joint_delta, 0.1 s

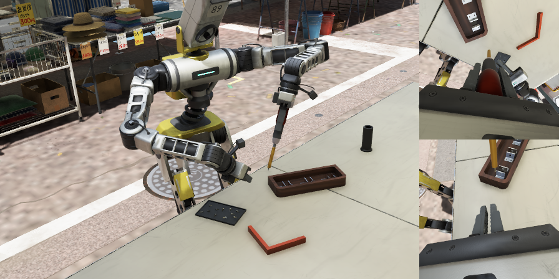R joints 70 35 -80 75 -61 68 -81, 488 -66 103, -18 69 -70, 95 32 6, 7. L joints 101 42 -92 101 -75 71 104, 468 86 247, 12 -39 -91, 68 -64 36, 35. Torso joints 375. Base. Camera 1668 -807 930, -80 41 -43, 48 87 -6

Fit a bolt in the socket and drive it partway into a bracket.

R543500456520403521460501 L509514497454511561416490 B500500500
